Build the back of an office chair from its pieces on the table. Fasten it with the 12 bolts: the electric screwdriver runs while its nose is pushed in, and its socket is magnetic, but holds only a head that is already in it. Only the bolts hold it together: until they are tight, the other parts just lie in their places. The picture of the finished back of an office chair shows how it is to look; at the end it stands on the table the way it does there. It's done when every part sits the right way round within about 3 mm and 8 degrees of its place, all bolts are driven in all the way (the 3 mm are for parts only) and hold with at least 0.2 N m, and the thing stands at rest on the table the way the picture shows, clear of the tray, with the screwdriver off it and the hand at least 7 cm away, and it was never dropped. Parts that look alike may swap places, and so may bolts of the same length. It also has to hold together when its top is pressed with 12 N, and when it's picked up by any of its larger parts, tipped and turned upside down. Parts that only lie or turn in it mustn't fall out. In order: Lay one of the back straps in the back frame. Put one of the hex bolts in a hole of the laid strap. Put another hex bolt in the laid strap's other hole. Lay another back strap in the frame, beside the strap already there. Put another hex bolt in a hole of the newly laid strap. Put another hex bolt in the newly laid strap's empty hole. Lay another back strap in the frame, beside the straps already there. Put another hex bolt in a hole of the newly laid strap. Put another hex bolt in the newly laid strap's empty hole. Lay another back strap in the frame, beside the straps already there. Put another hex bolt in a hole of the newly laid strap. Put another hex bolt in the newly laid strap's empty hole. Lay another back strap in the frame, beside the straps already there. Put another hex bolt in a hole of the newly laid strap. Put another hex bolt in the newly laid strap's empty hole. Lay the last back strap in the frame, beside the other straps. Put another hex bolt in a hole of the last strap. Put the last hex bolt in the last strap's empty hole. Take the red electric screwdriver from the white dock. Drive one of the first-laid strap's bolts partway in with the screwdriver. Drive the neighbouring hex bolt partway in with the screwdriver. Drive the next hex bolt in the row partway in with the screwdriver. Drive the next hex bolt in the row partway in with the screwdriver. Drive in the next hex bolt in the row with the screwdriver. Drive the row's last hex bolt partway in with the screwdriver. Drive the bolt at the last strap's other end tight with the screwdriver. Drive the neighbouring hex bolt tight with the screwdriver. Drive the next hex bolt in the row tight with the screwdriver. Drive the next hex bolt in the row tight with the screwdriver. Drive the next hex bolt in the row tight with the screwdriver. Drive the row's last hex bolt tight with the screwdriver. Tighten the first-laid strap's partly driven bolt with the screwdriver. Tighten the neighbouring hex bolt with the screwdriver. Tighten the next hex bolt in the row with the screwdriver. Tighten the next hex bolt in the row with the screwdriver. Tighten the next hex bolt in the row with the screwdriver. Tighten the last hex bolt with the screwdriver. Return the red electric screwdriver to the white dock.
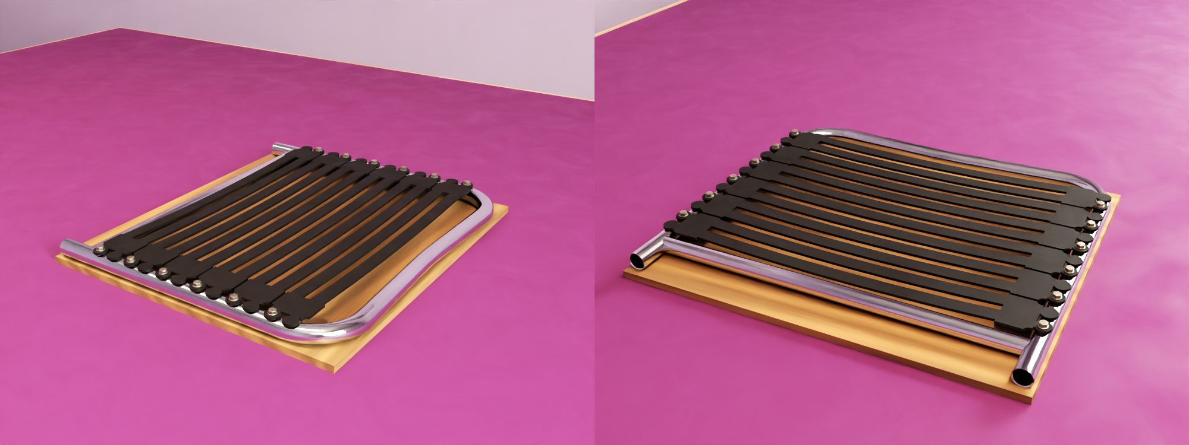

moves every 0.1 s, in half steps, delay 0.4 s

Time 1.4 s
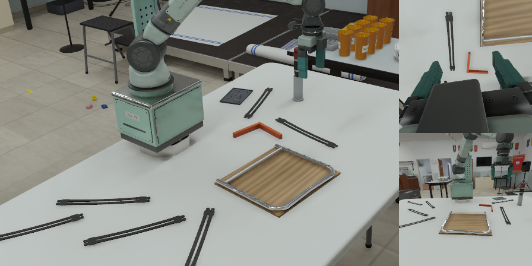C528 R582677674500600500432500427094e507587685

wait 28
R500500500
R499506492500502500500
R499514480500506500473
R497524463500512500500
R495532449500516500500
R494540430500520500500
R490548416500524500500
R489552409500528500500
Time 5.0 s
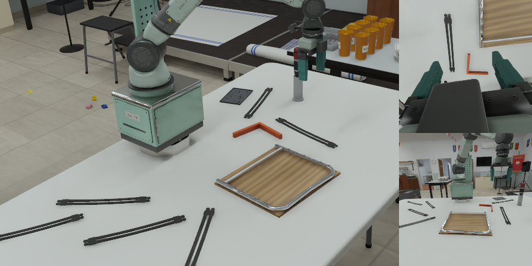C528 R581680670500600500428500430078e508588683

R488550413500526500500
R488550411500526500500
R486552413500526500500
R484554411498528500500
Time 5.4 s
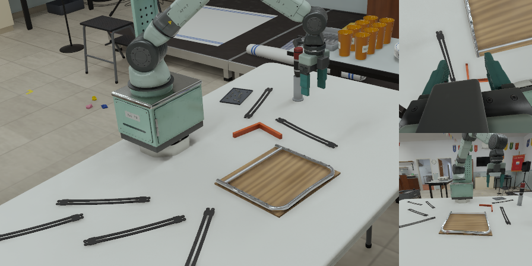C528 R580689654500600500418500443067e511593676

R484550415498526498500
R482550415500526500500
R480554414500526500500
R480554416500526500500
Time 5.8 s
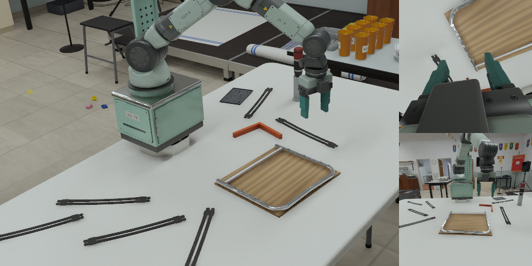C528 R577699637499600500409499458067e513599669

R482554417500526500500
R480554412498526500500
R477556410498526500500
R477548418500522498500
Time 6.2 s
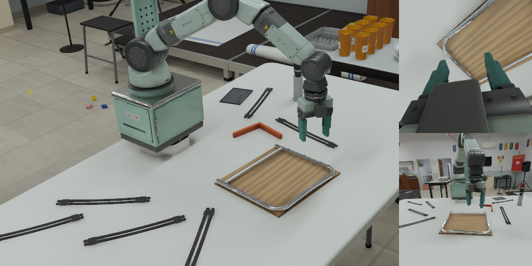C528 R573710619499600500403499477067e515608659

R480540428500520498500
R487526450498516500500
R492518469498510500500
R496510483
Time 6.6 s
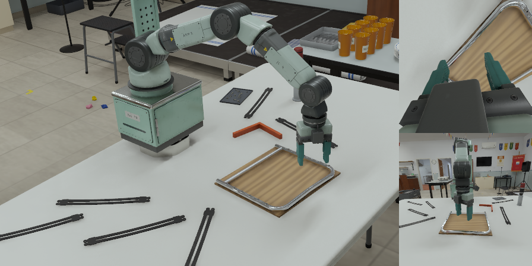C528 R568723599499600500400499497067e516623646

R497504493500502500500
hold
hold
hold
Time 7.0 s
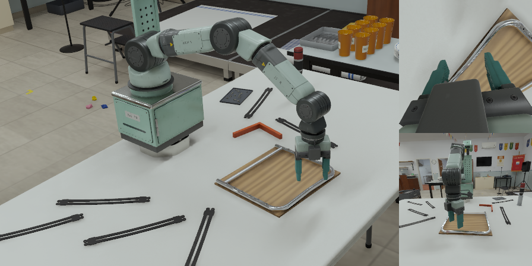C528 R566727591500600500400500505067e515630642

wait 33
R500502502500500500492
R501506508
R501514518
R504524529
R503532539
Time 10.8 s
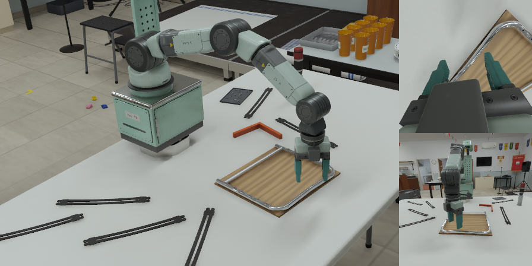C528 R566727591500600500400500506067e515630642

R505538547
R505540547
R503540537
R500536526
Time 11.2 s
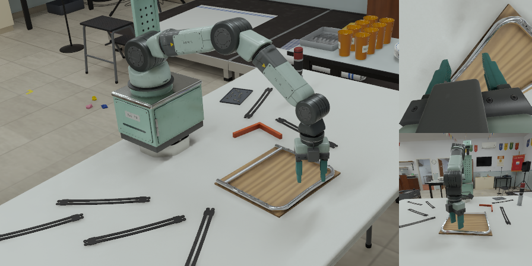C528 R566730594500600500400500506059e516629643

R500530516
R501522508
R500516502
R502508500
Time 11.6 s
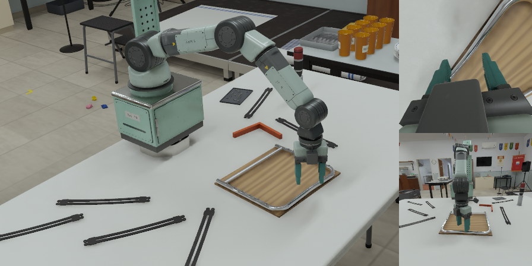C528 R567738603500600500400500506059e519630647

R502504498
hold
hold
hold
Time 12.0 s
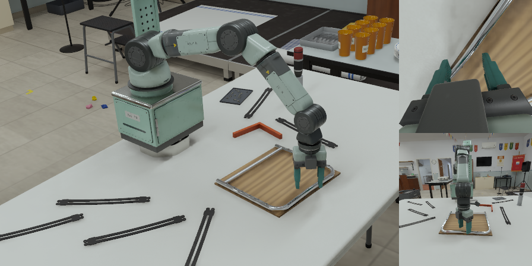C528 R567743606500600500400500506059e520633647

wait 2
R500504500
R500508500
R498512500
R498510500
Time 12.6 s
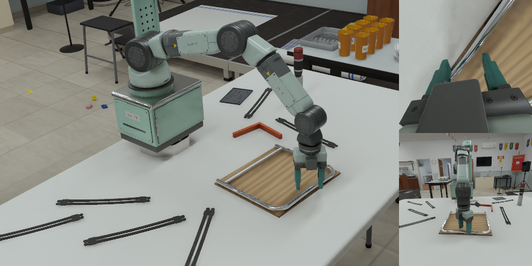C528 R567744605500600500400500506059e520633647

R500510500
R502508500
hold
hold
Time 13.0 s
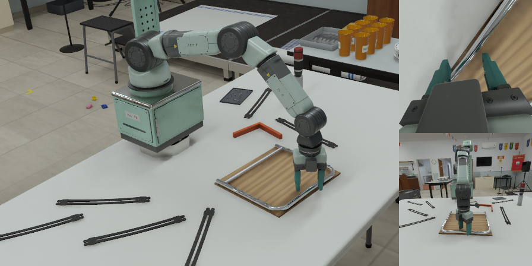C528 R567746605500600500400500506059e520635647

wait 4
R500504500
R500510500
hold
hold
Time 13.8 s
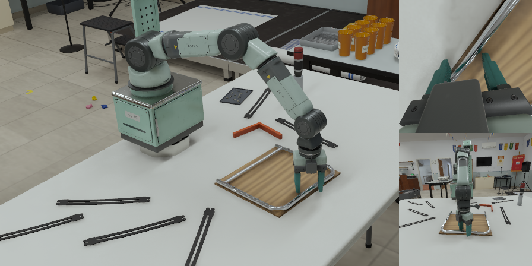C528 R567747605500600500400500506059e520635647

R500500500
hold
hold
R500500500500500500484
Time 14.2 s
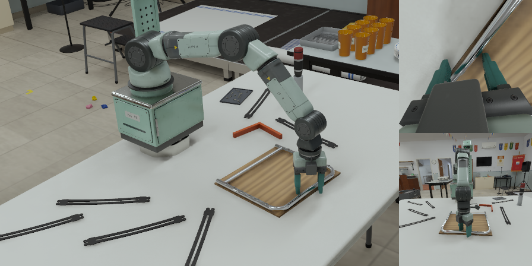C528 R567748605500600500400500506059e521637647

hold
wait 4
R500500502500494500494
hold
hold
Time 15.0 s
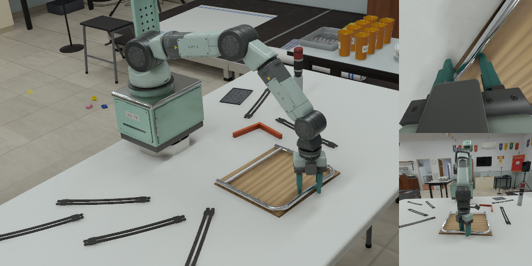C528 R567748605500600500400500508047e521636647

hold
R500502500
hold
hold
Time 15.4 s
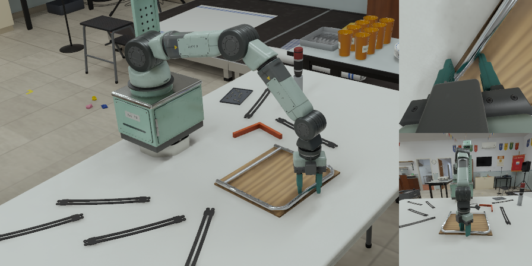C528 R567748605500600500400500509046e521636647

R502502502500490500500
R503500505500486500500
R509500507500480500500
R511500510500478500500
R514502514500476500500
R518502519500472500500
R518502519500472500500
R512502516500474500500
R508500513500478500500
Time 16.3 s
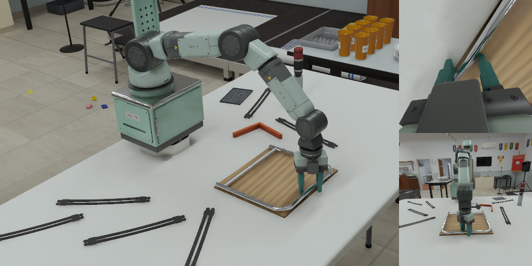C528 R569748607500600500400500499045e521637647

R505500509500484500500
R503500505500490500500
hold
hold
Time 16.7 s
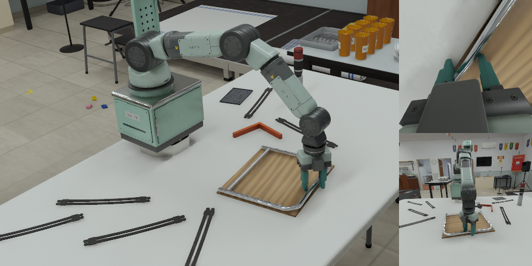C528 R572748610500600500401500485045e522637649

hold
hold
hold
hold
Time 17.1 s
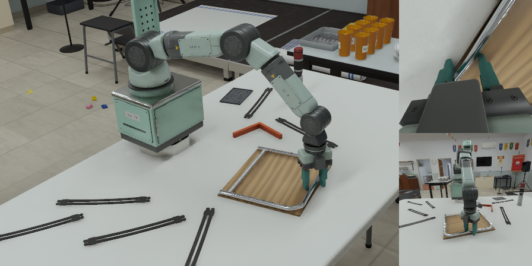C528 R573748612500600500402500481045e522637649

hold
hold
hold
hold
hold
hold
hold
R500502500500494500514
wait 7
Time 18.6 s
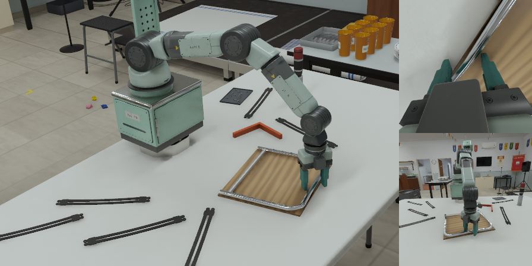C528 R573748612500600500402500479059e522637649

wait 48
R500496500
R500490500
R501480504
R504468513500498500491
R508458525500496500500
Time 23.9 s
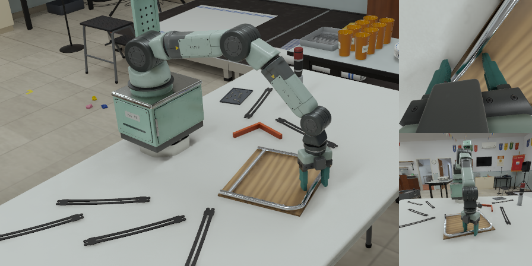C528 R573748612500600500402500478059e522637649

R514452540500494500500
R520454557500492500500
R524458574500490500500
R526470587500488500500
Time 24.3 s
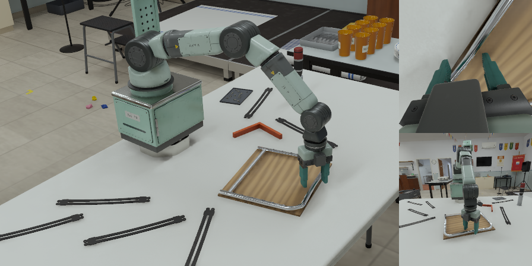C528 R573743613500600500403500477053e522631651

R527480591500486500500
R527492593500486502500
R527498597500488500500
R524502598502488500500
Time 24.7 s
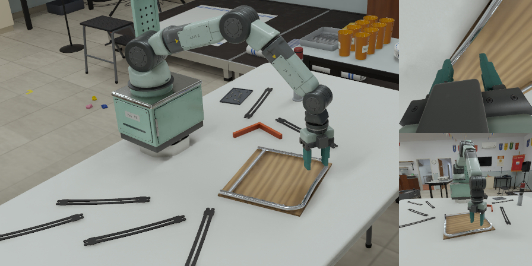C528 R577734627500600500404500471050e523622660

R524500600502486500500
R524496602500486500500
R522494598500488500500
R522492598500488500500
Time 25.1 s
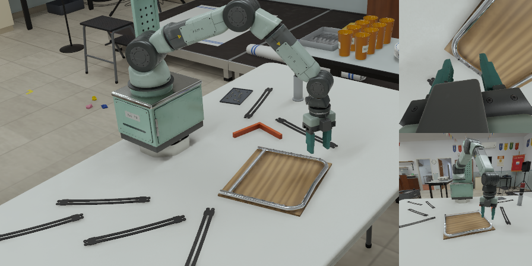C528 R582732644500600499407500463050e526620669

R520490598500486500500
R517488591500488500500
R515490577500490500500
R512492556500492500500
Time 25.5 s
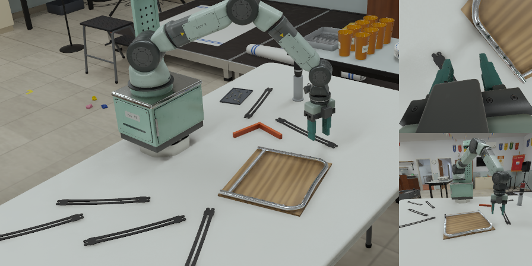C528 R588731667500600500412500453050e529618683

R506494541500494500500
R503496525
R503498510
hold
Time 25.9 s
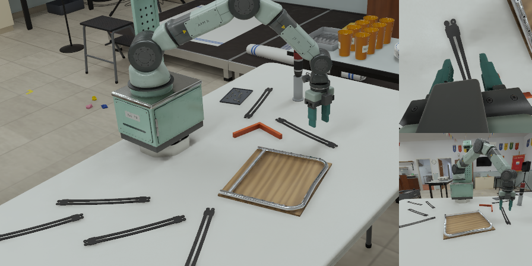C528 R591729684500600499415500447050e529617691

hold
hold
hold
hold
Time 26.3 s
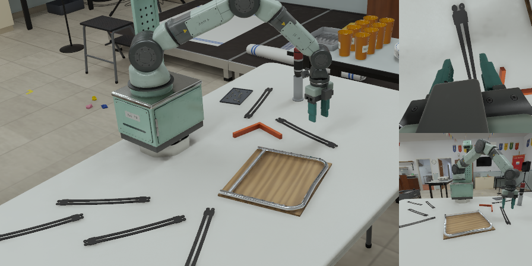C528 R592728690500600499417500444050e530617695

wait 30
R498502502500498500492
R493508509
R487516518
R480524527
R473532535
R468538542
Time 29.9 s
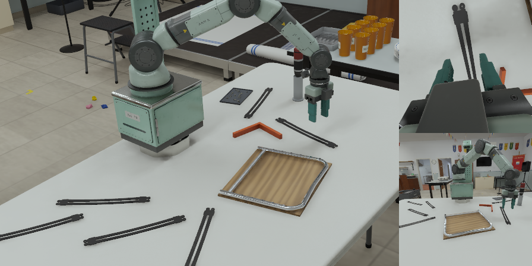C528 R592729690500600499417500444043e530617695

R470540540
R475540535
R485536522
R492534515
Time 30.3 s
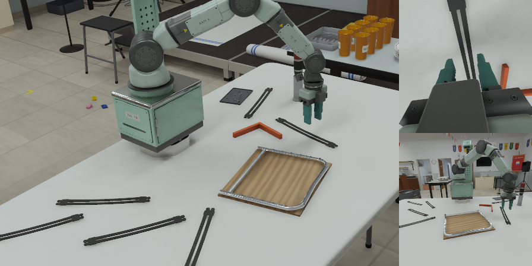C528 R586735697500600499417500444042e530618699

R497530506
R500524502
R500518500
R500514500
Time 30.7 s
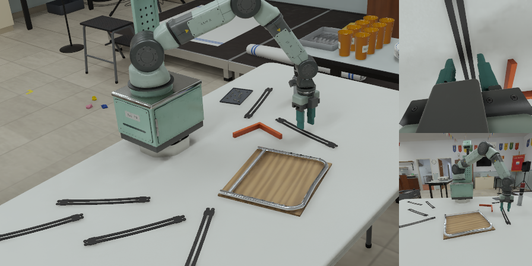C528 R583743703500600499417500444042e531621703

R500508500
hold
hold
hold
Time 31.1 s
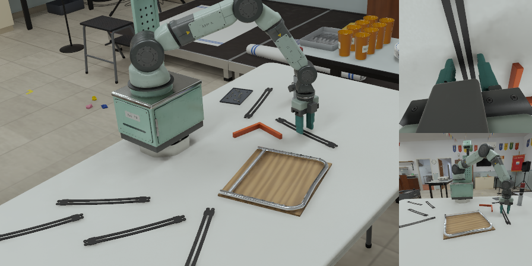C528 R582747703500600499417500444042e532624703

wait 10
R500502500
R502508500
R502512498
R500510498
hold
hold
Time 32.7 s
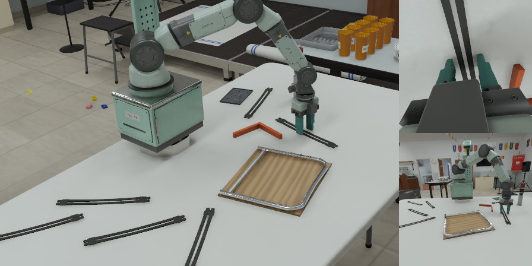C528 R582748703500600499417500444042e532625703

hold
hold
R500502500500500500480
hold
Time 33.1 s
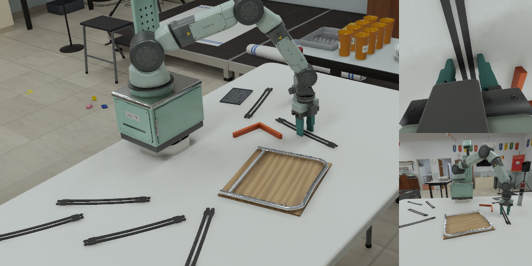C528 R583750703500600500417500444042e533626703

hold
hold
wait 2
R500502500500500500493
R500502500500500500504
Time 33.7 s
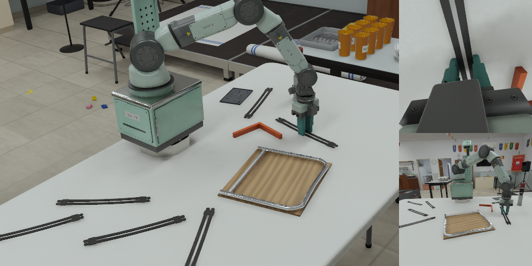C528 R583750703500600500417500444027e533626702

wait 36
R500498500
R500492500
R497478495500498500500
R493462491500492500500
R488450484500482500500
R481442475500472500500
R473444464500462502500
R464454454500454502500
R459468448500448500500
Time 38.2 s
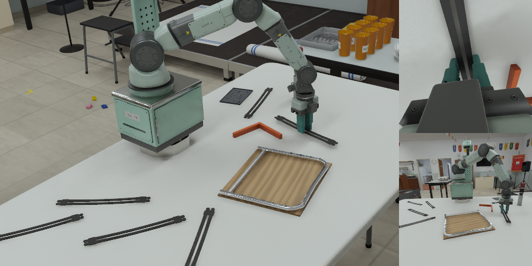C528 R582744702501600500420500440027e530620701

R457480445500444500500
R457490447500444502500
R457496447500444502500
R456500451500446500500
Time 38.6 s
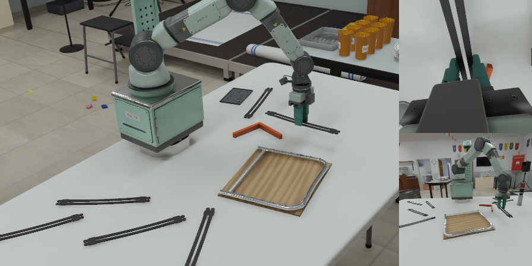C528 R577734695500600500437500423027e526611695

R455500449500444500500
R453500449500444500500
R453498449500444500500
R454498451500446502500
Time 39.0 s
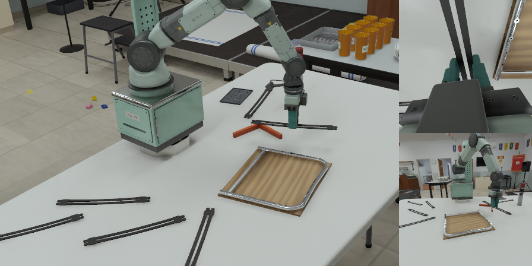C528 R566731682500600500478500402027e521604680

R454498451500446502500
R452496451500444500500
R452494453500444500500
R448490452500444500500
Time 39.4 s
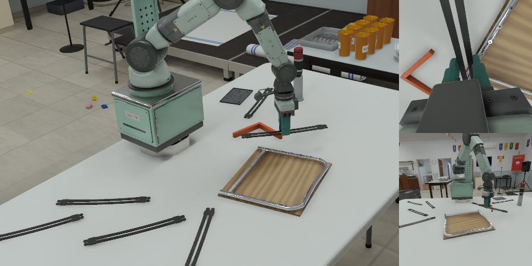C528 R557731672500600500519500402027e515601669

R448488454500444500500
R452486457500448500500
R459486464500456502500
R469490473500466502500
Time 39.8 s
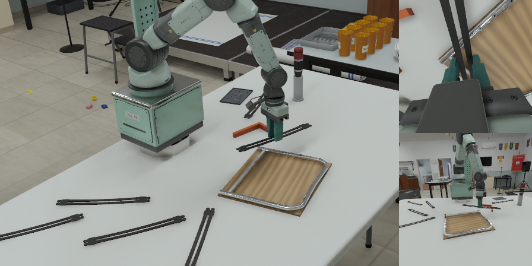C528 R547730661500600500557500418027e508599658

R480492481500476500500
R489496490500486500500
R494498497
hold
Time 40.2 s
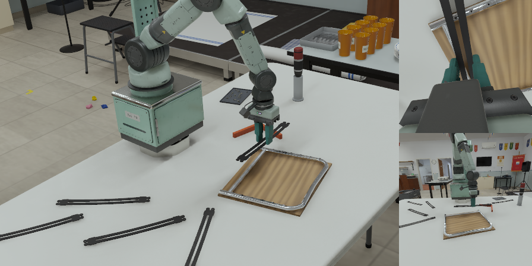C528 R537727653500600500582500443027e499596651

hold
hold
hold
hold
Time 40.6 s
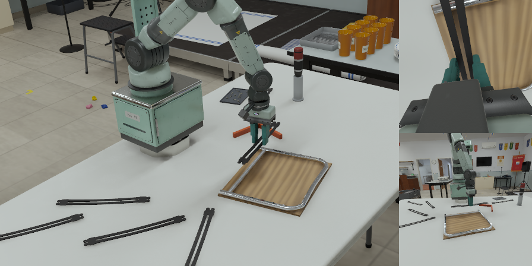C528 R535727651500600500587500450027e498595649

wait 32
R499504496
R493510489
R487518476
R482526467
R477534460
R474540456
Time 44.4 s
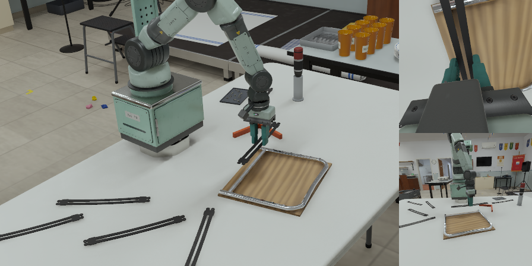C528 R535727651500600500587500450027e498596649

R477540460
R484536471
R488530482
R495524491
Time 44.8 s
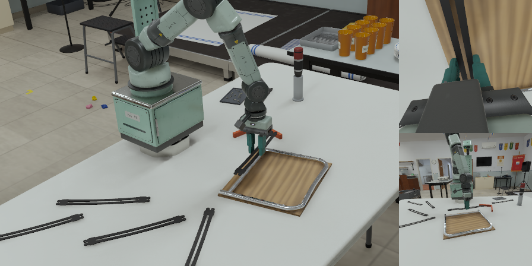C528 R531733643500600500587500450027e498599645

R499518496
R500510498
hold
R500502500
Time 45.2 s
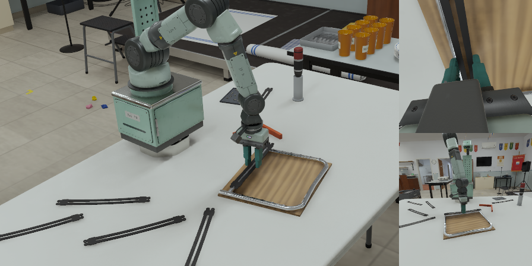C528 R527741638500600500587500450027e499605640

hold
hold
hold
hold
hold
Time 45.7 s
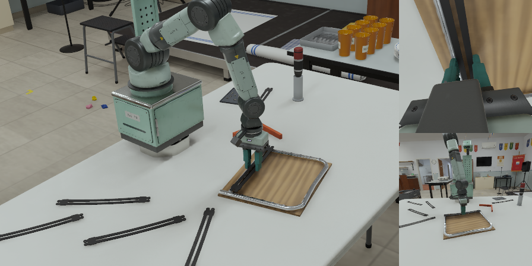C528 R527743638500600500587500450027e500607640

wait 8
R500504500
R500510500
R502512502
R502508502
hold
hold
hold
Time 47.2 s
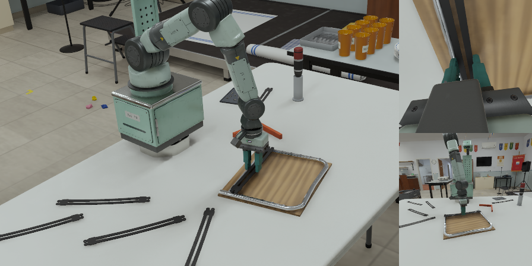C528 R527744638500600500587500450027e501608640

hold
R500500500500500500515
R500500500500500500506
hold
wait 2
